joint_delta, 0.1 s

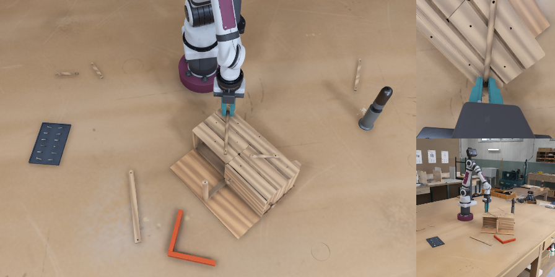R joints -10 7 135 -11 43 10, 260 44 136, 0 0 -100, -20 -98 0, 10. Camera 879 -82 1090, -49 5 -87, 13 99 -1

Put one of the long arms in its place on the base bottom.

R500502501501497501515
